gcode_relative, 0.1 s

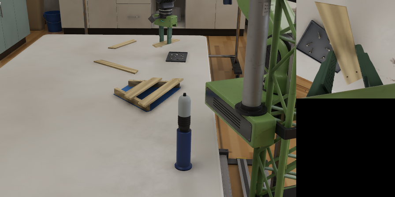R 903 114 828, 0 1 -100, 87 49 0, 38. Base. Camera -980 761 1381, 88 -26 -39, -29 -96 -2

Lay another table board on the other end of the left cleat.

G91 G1 X0.0 Y0.0 Z0.0 A0.0 B0.0 C0.0 S32.4
M100 (base) -18.8 7.6 2.2
